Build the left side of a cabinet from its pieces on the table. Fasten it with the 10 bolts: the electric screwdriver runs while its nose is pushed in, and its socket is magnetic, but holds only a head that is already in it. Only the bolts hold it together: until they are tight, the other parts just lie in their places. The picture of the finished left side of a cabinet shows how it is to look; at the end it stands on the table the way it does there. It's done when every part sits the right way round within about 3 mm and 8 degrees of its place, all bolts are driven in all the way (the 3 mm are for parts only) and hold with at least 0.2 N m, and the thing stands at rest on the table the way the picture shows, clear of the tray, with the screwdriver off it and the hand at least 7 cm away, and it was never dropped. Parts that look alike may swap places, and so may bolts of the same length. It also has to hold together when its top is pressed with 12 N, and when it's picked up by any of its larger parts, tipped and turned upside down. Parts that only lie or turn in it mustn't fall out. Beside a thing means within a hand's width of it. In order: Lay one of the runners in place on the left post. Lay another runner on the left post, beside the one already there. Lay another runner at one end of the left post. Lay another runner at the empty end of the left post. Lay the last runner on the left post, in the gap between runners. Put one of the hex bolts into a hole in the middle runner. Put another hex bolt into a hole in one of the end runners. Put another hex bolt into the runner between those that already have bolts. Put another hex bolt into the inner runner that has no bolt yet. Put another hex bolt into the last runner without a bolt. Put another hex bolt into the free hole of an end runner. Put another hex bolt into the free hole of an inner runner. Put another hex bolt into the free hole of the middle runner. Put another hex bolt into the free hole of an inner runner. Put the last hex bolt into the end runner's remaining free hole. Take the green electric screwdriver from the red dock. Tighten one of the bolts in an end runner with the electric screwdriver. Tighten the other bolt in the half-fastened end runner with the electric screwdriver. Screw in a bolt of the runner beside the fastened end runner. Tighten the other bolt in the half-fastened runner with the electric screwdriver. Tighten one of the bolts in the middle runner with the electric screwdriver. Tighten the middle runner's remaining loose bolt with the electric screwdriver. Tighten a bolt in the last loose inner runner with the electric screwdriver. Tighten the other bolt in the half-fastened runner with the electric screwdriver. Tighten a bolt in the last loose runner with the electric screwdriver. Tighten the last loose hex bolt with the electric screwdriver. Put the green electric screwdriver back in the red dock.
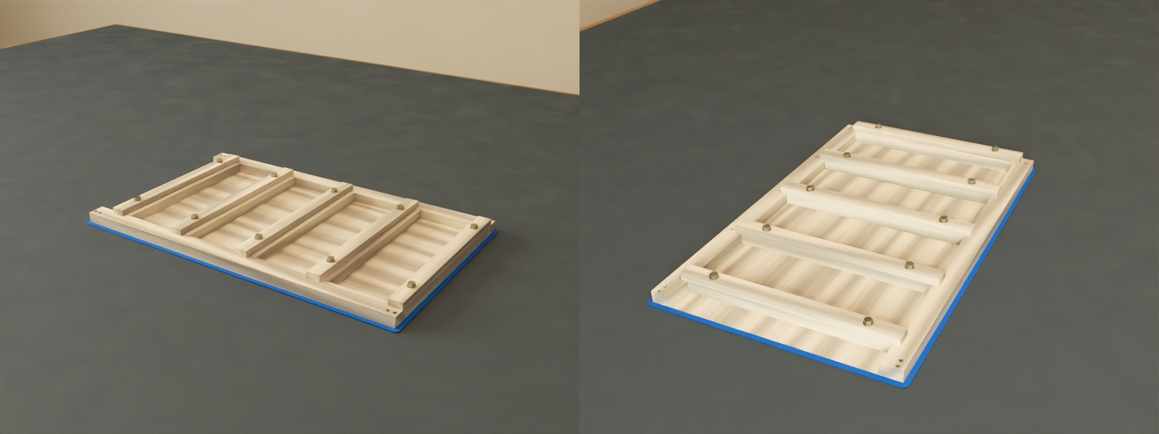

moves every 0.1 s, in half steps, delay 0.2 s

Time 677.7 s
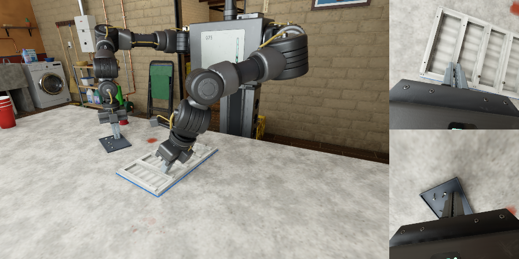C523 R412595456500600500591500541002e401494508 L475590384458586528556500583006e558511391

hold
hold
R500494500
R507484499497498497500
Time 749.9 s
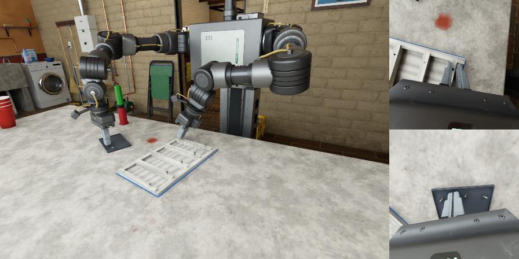C523 R410592437501600499427501568002e409501494 L482589443458587527556502583011e562520391

R524494507484412490500 L431442493519500527500e511506497
R525492506482410490500 L409438495524500532500
R527490504480412492500 L400438496526500537500
R525492506477410494500 L402448502524500535500
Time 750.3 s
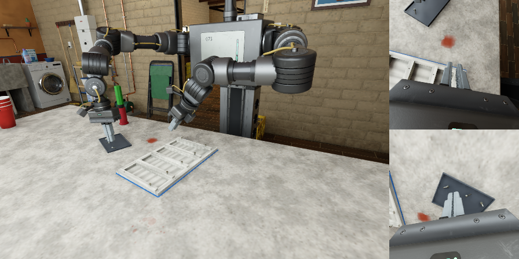C523 R414589438510599493402511519002e406497499 L472579442447577534556501583011e563519390

R525492506473410496500 L417464508520500528500
R524492507472412497500e486486528 L438484512513500518500
R525492506470412499500 L462498513507500510500
R525490506469412500500 L480504509
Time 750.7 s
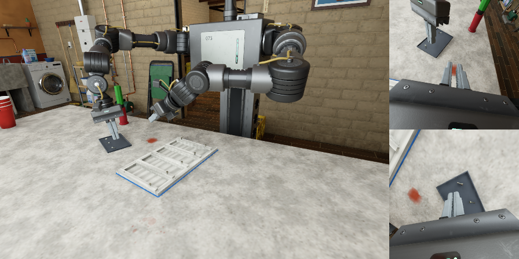C523 R420588439520597486411512456002e402494505 L454570443433559545556500583011e561525392

R525492506465414502500
R524492507463416503500e487490527
R524492507462416504500
R525492506459416507500
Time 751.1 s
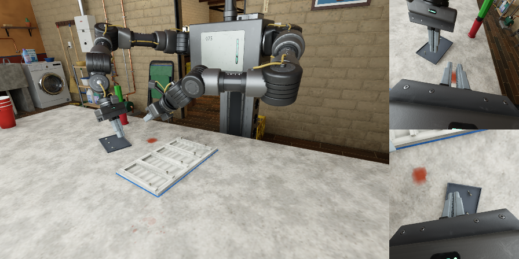C523 R424586440530593480452496412002e400492510 L450570445431556546556500583011e558528394

R527492504456418507500e485512530
R525492506455420509500
R524492507453422510500
R525492506451424510500
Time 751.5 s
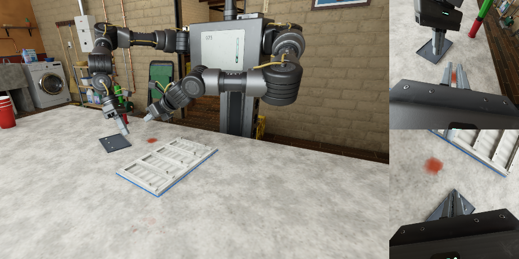C523 R430585441539588474507468405002e398492514 L450570444431556546556500583011e558528394

R527490504449424512500e489516528 L500500500
R525492506448426513500
R524492507446428514500
R525490506444428517500
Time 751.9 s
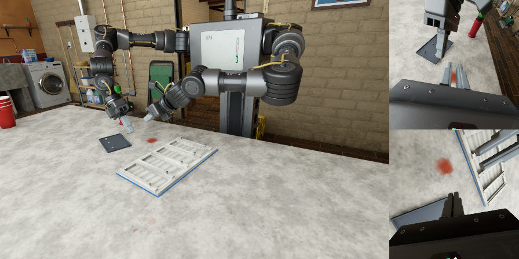C523 R435583442548582468555444438002e396494520 L450570445431556546556500583011e558528394

R526490508442430519500e492518526
R524490507439432519500 Le500496500
R524490507438434520500
R523488506436436522500
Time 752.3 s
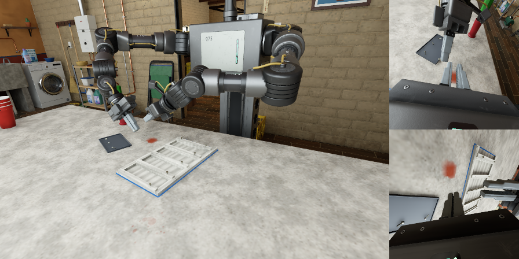C523 R439581444555574462579439496002e394496524 L450570445431556546556500583011e558529394

R524492507436438522500e493526524
R524490504435442520500
R523490506436446522500
R520488506441452520500
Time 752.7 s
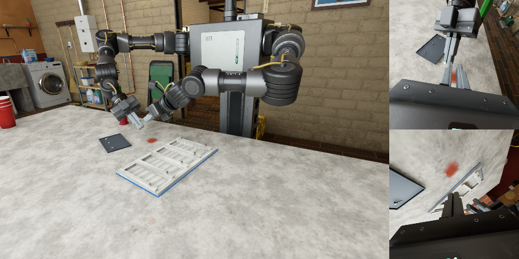C523 R444579445563566458575463554002e393499528 L450570445431556546556500583011e558528394

R517492506456466516500
R511496503470478510500
hold
hold
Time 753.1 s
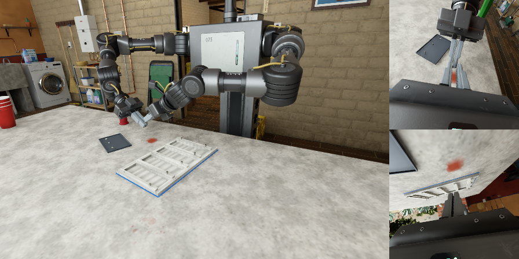C523 R448577445568558454558497581002e392502532 L450570445431556546556500583011e558529394

hold
hold
hold
hold
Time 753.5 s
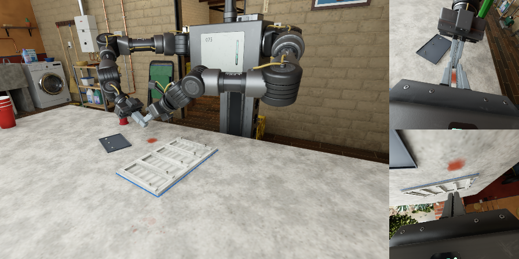C523 R448577445568557454556500583002e392502532 L450570445431556546556500583011e558529394

hold
hold
hold
hold
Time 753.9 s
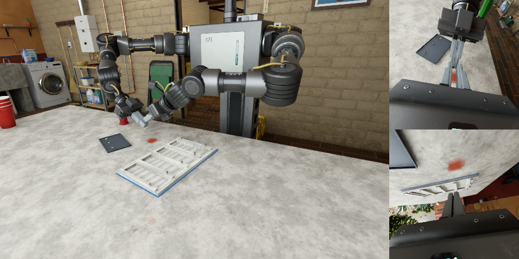C523 R448577445568557454556500583002e392502532 L450570445431556546556500583011e558529394

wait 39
L499502501
L497506503
L493510504501500501500
L489510506
L489508506
L493504504
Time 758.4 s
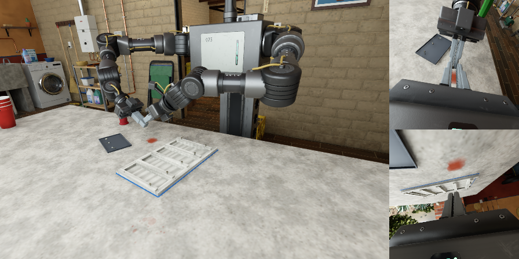C523 R448577445568557454556500583002e392502532 L450571445431556546556500583011e557530394

L497504503
L499502501
hold
hold
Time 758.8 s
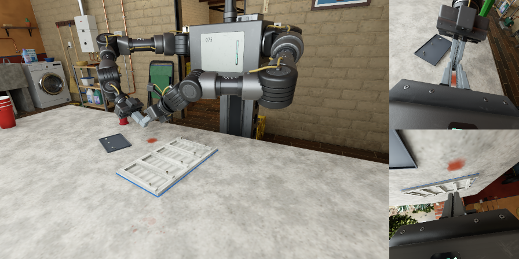C523 R448577445568557454556500583002e392502532 L448573446431555546556500583011e556531395

L500498500500500500489
hold
hold
hold
hold
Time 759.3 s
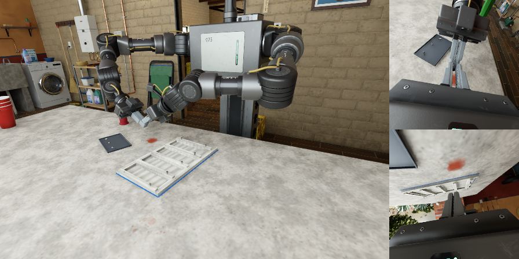C523 R448577445568557454556500583002e392502532 L448573446431555546556500583006e556531396

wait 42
R500500500500500500514
R500500500500500500507
hold
hold
R497496503 L504500499
R490492507 L510500496499500499500
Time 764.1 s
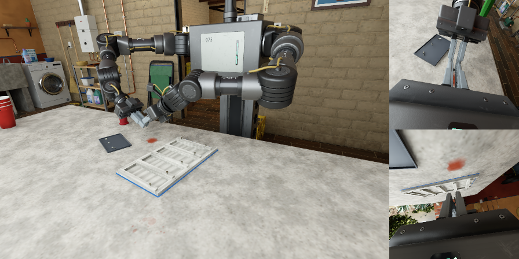C523 R448577445568557454556500583007e392502532 L448572446431555546556500583006e556531396

R482490510501498507500e497496517 L523504486494500492500
R470492510503498517500 L542512471489500483500
R463498506504496530500 L565524457481500470500
R458508500507492544500 L582536446476502462500e508432483
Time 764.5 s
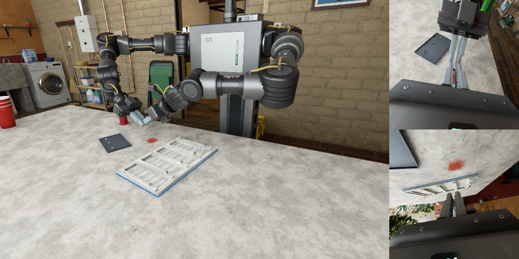C523 R446576447568558455555500583007e392502534 L450573445432557546556500583006e557530395

R456518496510490552500e512458459 L585546443473502459500
R455522492512490557500 L575550447474500463500
R453526493514488556500 L555546462481500470500
R450522493516486558500 L532532479489500483500
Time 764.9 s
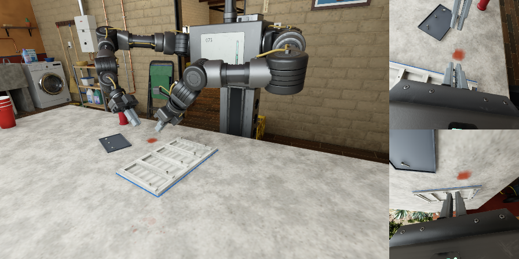C523 R438577447552576460550511586007e393493530 L464579435447577536556500583006e559519391

R450520493517486556500e531470426 L515520490
R450518493517486556500 L506510497499500499500
R450518493519486555500e541486419
R450518493522486555500e545494415
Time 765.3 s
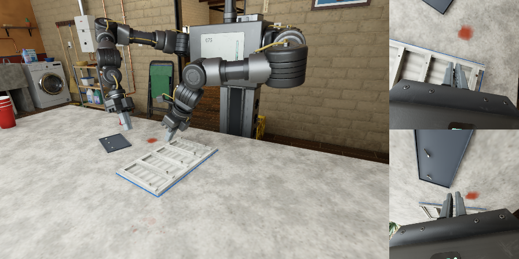C523 R428582446522594472536519591007e398486517 L472586430458586528556500583006e559516391

R450516493523486554500e549504413
R452512495524486552500e553512415
R455512495524486552500
R458510495524488549500
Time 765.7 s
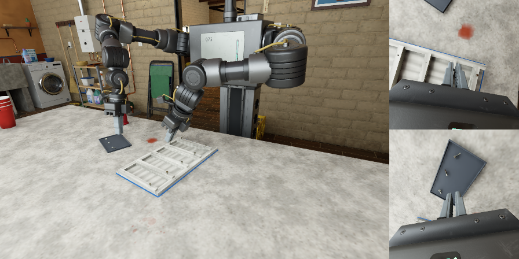C523 R418585444488598486520516597007e406484501 L472587429458586528556500583006e559516391

R463506495523490542500
R472504497517492531500
R484502499510496518500
R493502501504498507500
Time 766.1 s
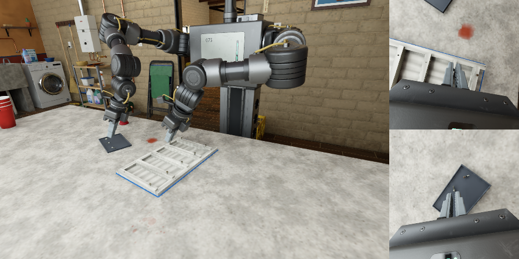C523 R410587443458591500508504600007e418487486 L472587429458586528556500583006e559517391

hold
hold
hold
hold
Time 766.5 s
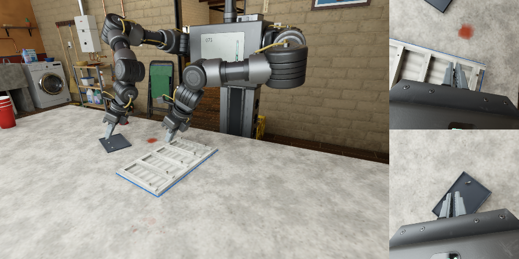C523 R407587443450587503506500600007e421488482 L472587429458586528556500583006e559517391

hold
R500500500
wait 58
R500500500
R497506500 L500502500
R492516503 L501506499
R486526503 L501508499
R482532502 L500508500
R484528502
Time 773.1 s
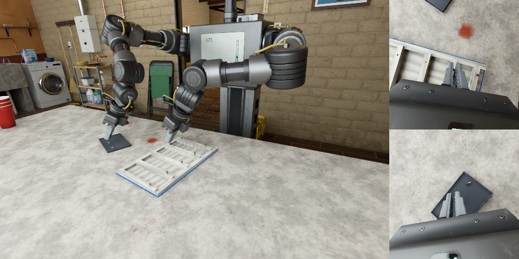C523 R406589443450587503506500600007e421489482 L472588429458586528556500583006e559517391

R490518501 L499502501
R496508501 L499502501
hold
L499502501
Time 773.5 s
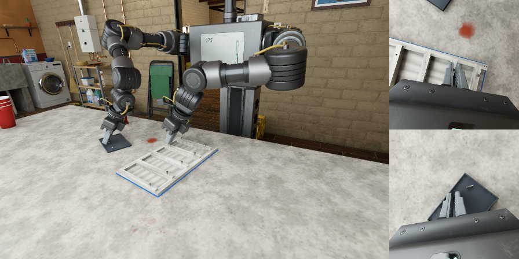C523 R404594444451587503506500600007e420493482 L472588429458586528556500583006e559518391

L497502500
L497504500
L500504500
L501504499
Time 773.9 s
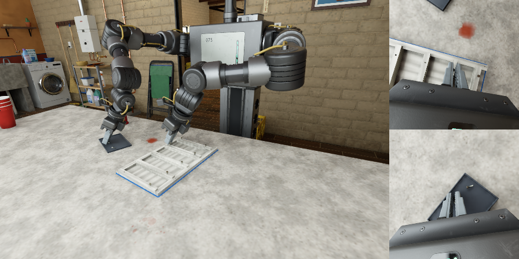C523 R404594444450587503506500600007e420493482 L472589430458586528556500583006e558518391

hold
hold
hold
hold
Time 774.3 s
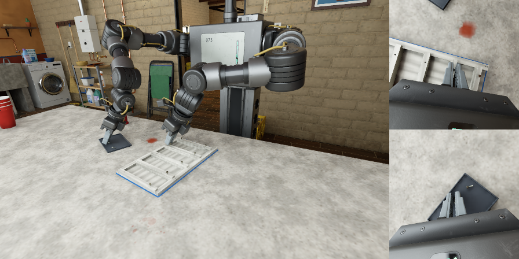C523 R404594444450587503506500600007e420493482 L472589429458586528556500583006e558519391

hold
hold
hold
hold
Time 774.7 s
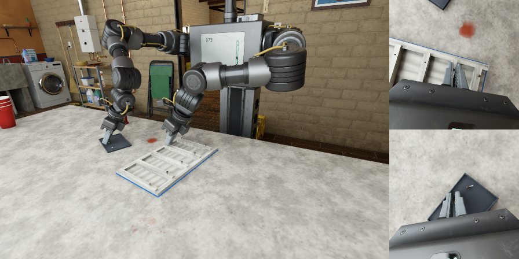C523 R404594444450587503506500600007e420493482 L472589429458586528556500583006e558519391

hold
hold
hold
hold
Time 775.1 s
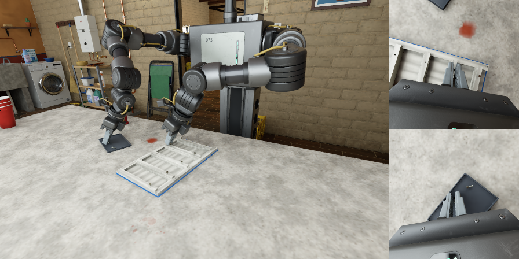C523 R404594444450587503506500600007e420493482 L472589429458586528556500583006e558519391

hold
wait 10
R499504499501500501492
hold
R499504501
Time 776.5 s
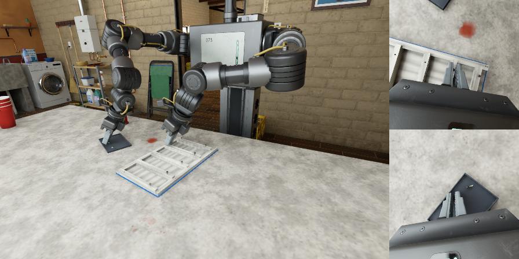C523 R404594444450587503506500600007e420493482 L472589429458586528556500583006e558519391

hold
hold
hold
hold
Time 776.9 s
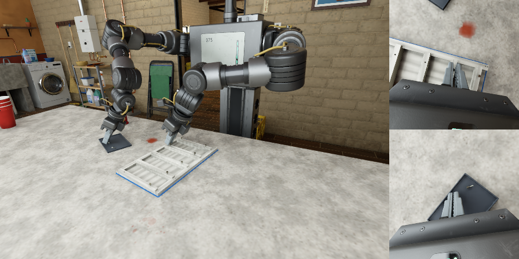C523 R404594444450586503506499600002e421493482 L472589429458586528556500583006e558519391

hold
hold
hold
hold
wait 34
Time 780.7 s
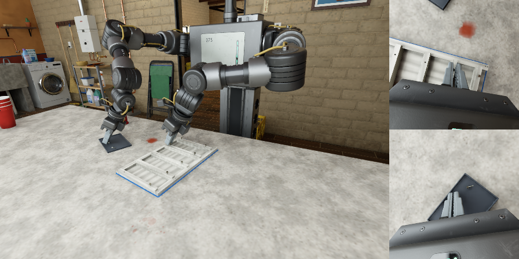C523 R404594444450586503506499600002e421493482 L472589429458586528556500583006e558519391

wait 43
L499502501
L499504501
L497506500500500500515
L499506499500500500505
hold
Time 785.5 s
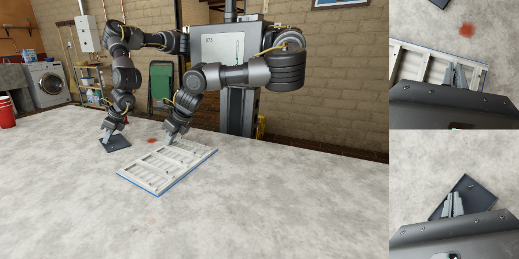C523 R404594444450586503506499600002e421493482 L472590430458586528556500583006e558519391

L500500500
hold
hold
R500500500
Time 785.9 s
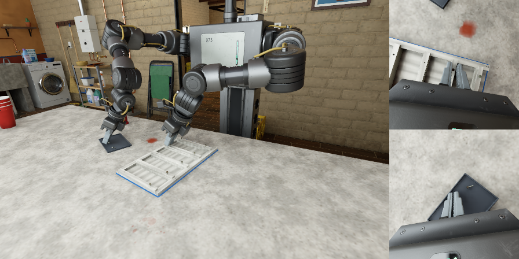C523 R404594444450586503506499600002e421493482 L472590429458586528556500583011e558519392

R500492500499500499500
R506482500496502496500 L500498500
R520472500491504486500 L503488500
R535472501484508473500 L500476503
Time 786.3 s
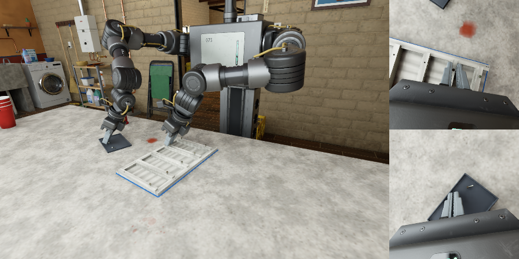C523 R404594444450587503506500600002e420493482 L471590429458586528556500583011e558519392

R551476503479512459500 L489460509503500503500
R559484502474516449500 L472446520504500507500
R564488501473516445500 L451438533507500510500
R566488501474516444500 L437434544509500514500
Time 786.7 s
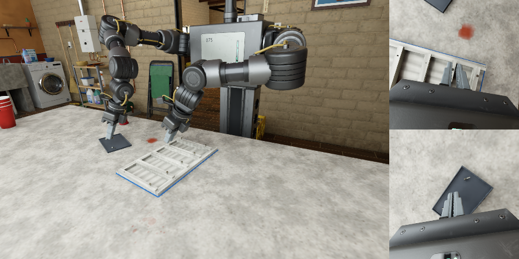C523 R410589444465594496511508599002e414488490 L471586430457586529556500583011e558517391

R566486501477516441500 L431434550509500514500e458478517
R566484501480518441500 L434442547509500514500
R568482502481518439500 L442464541507500510500
R568480502481516439500 L455490531506500506500
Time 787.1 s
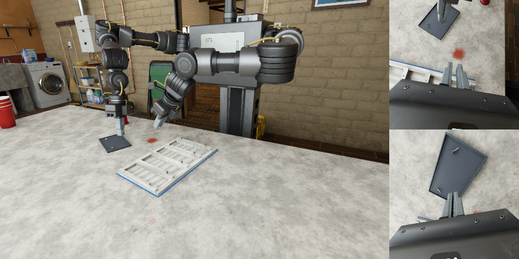C523 R423586444500598481528518594002e402490507 L460573438450580533556500583011e552513394

R568478502483514438500 L472506520
R568478502486514438500e478550565 L487510510500500503500
R565478502488512441500
R558478501488510446500 L500502500
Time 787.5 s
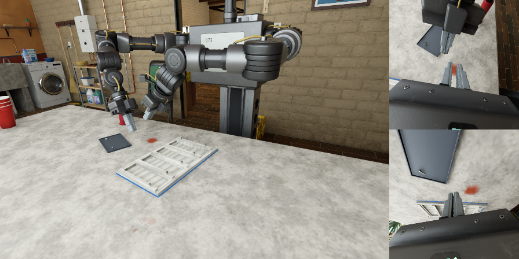C523 R436582444536587468545514588002e394499523 L450569445447577536556500583011e545513397

R540484503491508460500
R524488501496506473500
hold
hold
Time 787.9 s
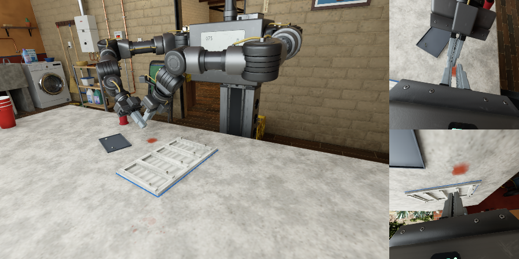C523 R447578445561567458554503584002e392508532 L450570445446576536556500583011e544513398

hold
hold
hold
hold
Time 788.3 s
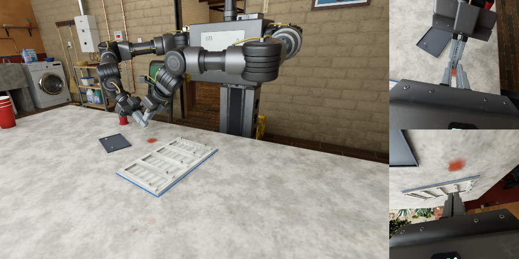C523 R449577445564564457556500583002e392510533 L450570445446576536556500583011e544513398

hold
hold
hold
R501500501
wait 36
L500502500
L499506501
L494510503
L492512503
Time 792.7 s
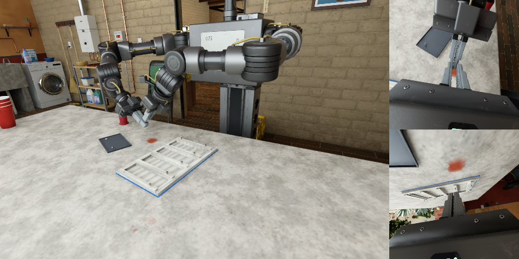C523 R449577445564564457556500583002e392510534 L450570445446576536556500583011e544513398

L493512501
L496510501
L499506501
hold
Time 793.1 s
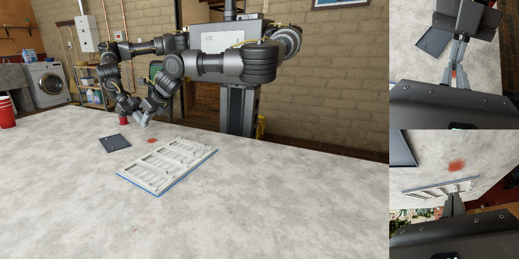C523 R449577445564564457556500583002e392510534 L448572446446576536556500583011e543515399

hold
L500500500500500500489
hold
hold
hold
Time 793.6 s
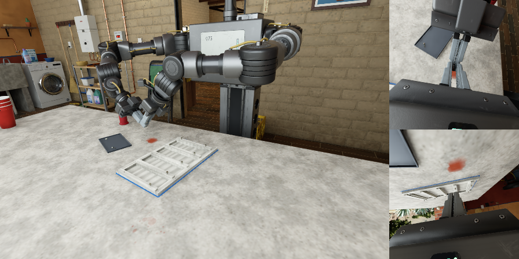C523 R449577445564564457556500583002e392510534 L448573446446576536556500583011e543515399

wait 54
R500500500500500500514
R500500500500500500507
hold
hold
